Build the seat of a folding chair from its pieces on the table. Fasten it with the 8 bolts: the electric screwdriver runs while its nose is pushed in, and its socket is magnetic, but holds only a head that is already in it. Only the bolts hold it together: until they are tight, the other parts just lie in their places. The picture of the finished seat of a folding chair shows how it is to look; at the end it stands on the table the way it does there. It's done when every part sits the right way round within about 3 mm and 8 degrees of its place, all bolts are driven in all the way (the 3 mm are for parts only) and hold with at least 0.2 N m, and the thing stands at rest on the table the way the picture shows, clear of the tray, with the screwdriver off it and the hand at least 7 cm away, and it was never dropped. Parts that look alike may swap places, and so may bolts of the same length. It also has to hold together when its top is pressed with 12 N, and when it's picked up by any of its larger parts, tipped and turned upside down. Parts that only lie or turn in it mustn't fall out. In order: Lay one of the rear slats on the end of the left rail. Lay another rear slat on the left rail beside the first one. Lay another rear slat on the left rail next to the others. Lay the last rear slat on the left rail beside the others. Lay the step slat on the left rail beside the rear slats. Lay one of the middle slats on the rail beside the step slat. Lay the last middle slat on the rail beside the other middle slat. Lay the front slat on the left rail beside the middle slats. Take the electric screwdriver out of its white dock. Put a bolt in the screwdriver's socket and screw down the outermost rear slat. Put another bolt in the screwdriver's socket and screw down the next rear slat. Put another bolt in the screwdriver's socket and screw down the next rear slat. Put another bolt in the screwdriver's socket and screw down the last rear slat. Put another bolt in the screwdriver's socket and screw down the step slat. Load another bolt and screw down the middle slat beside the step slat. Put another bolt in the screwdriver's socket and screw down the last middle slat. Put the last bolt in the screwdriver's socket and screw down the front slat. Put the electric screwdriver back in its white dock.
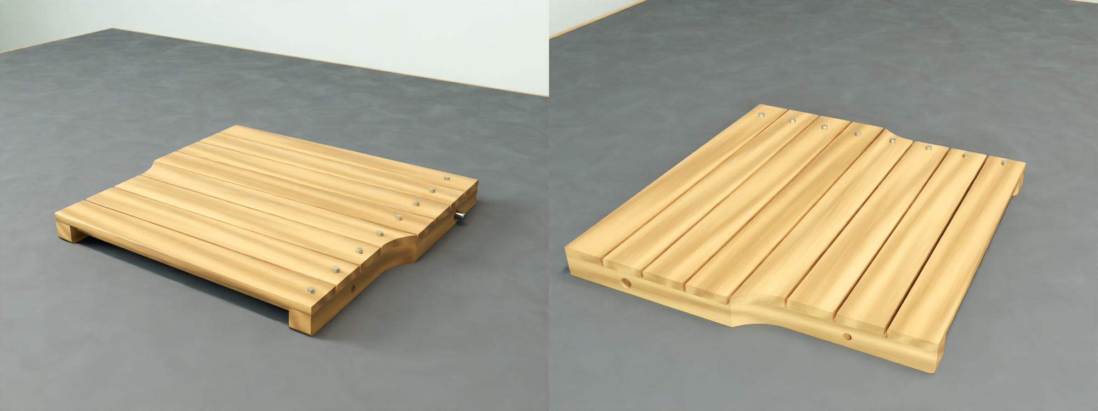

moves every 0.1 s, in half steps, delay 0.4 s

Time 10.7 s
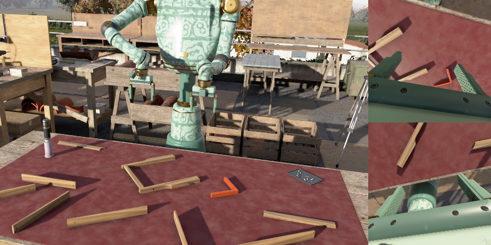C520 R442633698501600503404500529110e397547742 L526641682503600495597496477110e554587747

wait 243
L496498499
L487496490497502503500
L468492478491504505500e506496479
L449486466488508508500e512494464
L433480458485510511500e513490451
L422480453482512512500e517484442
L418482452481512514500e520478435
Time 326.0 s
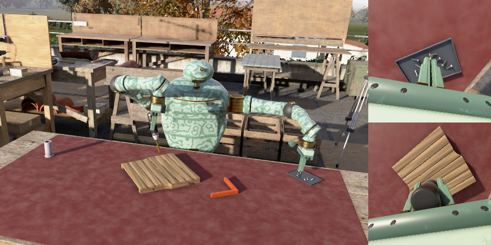C520 R469652643492600502509498600032e421610683 L644702642491600502502498600001e653646717

R578500495519548486500 L398488496498494525500
R578498495520548487500 L400488496498492525500
R579498495524548488500 L399486494498492527500
R579500495526546489500 L397486493498494527500
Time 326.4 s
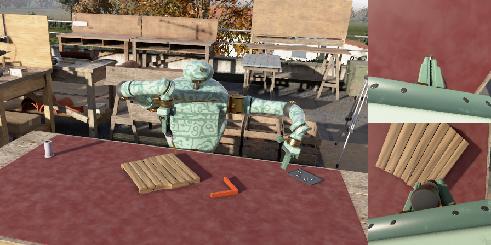C520 R487653641509599515543483589032e430616674 L621699640474596498497501600001e653645716

R579500497528546490500 L395488494498494525500
R577498497529546492500 L392488495498494525500e489500478
R577498497531544493500 L394488496498494525500
R575500496533542494500 L396486495498494525500
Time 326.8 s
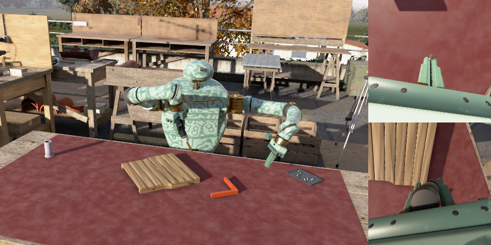C520 R506653639524593526568464564032e441622668 L599696638457590496491501600001e652646713

R574502493534540496500 L402488493499494523500
R570504492531536498500 L409486491499494523500
R560506496525528497500 L424486495500494522500
R545506501518520499500e534528496 L444490499500496515500
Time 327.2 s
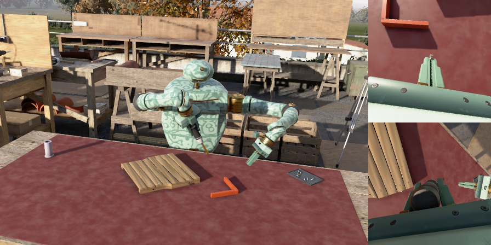C520 R526652637541583538583449523032e454628665 L574693637440580493486499599001e649647707

R530508501511512500500 L463492500498498510500
R517508500 L483496500
R507502503 L495498502
R503498503499500497500 L497498501
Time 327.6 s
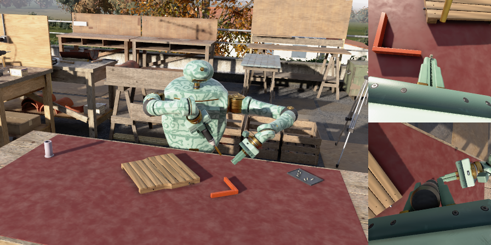C520 R537654635549576543584446499032e464634663 L560691635431572491483496599001e646649701

hold
hold
hold
hold
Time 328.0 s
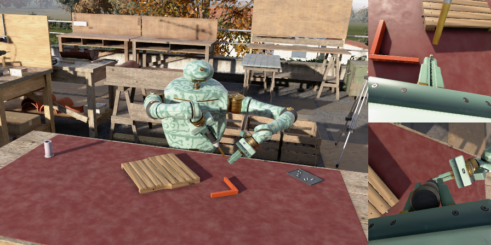C520 R539655635550575544584446497032e466635663 L558690635429570490483497598001e645650701

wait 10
R499498502
R503502503
R507508503
R511516504
R513518505500502500500
R511514504504506500500
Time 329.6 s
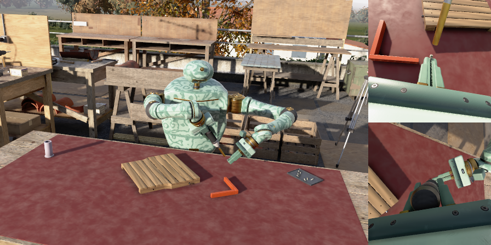C520 R540656635550575544584446497032e466636663 L558691635430570490483497598001e645650701

R507508503510514502500 L501496503
R506502502520530504500
R504500501532546506500
R504500501538554507500
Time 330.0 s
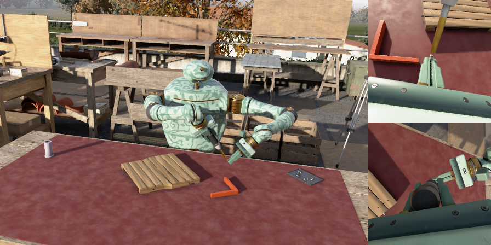C520 R542659636551575543584446495032e467639663 L558691635430570490483497598001e645650701

R504500501540556508500
R506500502540556508500
R506500500540558508500
R499498502490486498500 L499496502500500500500
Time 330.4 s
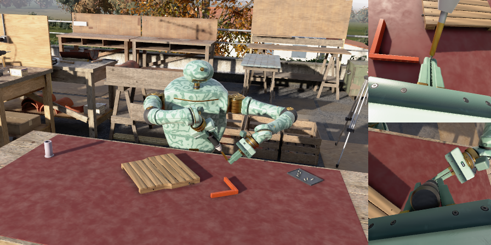C520 R543660634559569542580453464032e460646662 L558691635430571490483497598001e645650701

hold
hold
hold
L497496501
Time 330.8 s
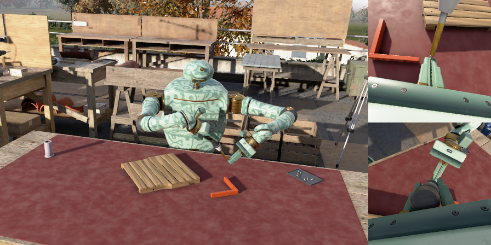C520 R543660633568563537567465435032e455652662 L558691635430571490483497598001e645650701

R499498502
hold
hold
hold
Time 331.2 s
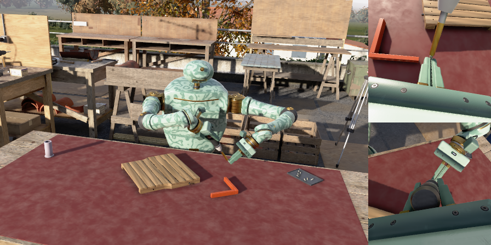C520 R543660633566564538571462441032e457650662 L558691635430571490483497598001e645650701

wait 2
L499500502
hold
L499498502
R499496502
hold
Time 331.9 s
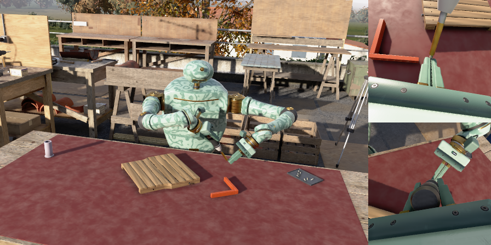C520 R543660633566565538571462441032e456650662 L558691635430571490483497598001e645650701

R499496502
R497494501
R497492501
R499494502
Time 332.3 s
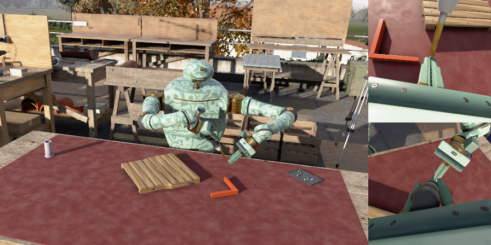C520 R544660633566565538571462441032e457650662 L558691635430571490483497598001e645650701

R503496503496496499500
R503498503488482497500
R501500503480470496500
R501500503473460493500
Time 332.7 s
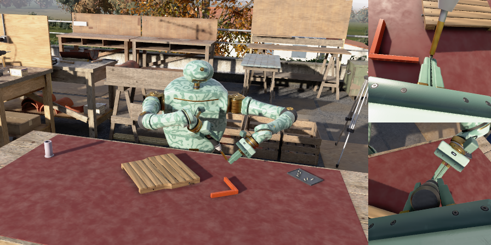C520 R543659633566565538571462441032e456649662 L558691635430571490483497598001e645650701

R499500504466452493500
R497500503464448492500
R497498503464448492500
R497498501464448492500
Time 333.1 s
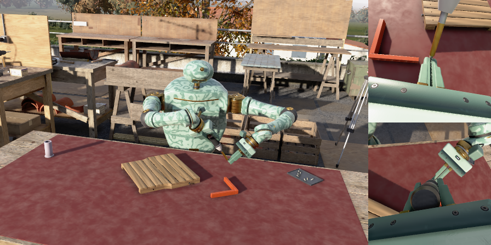C520 R544660635558569543582451469032e462644662 L558691635430571490483497598001e645650701

R496500500464448492500
R496500500464448492500
R497500501464450492500
R497498501472460495500
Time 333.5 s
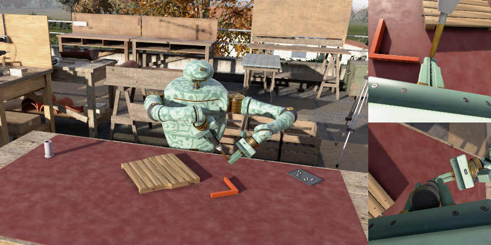C520 R543660636546577544583445511032e470636664 L558691635430571490483497598001e645650701

R497498501480470496500
hold
R499498502498496499500
hold
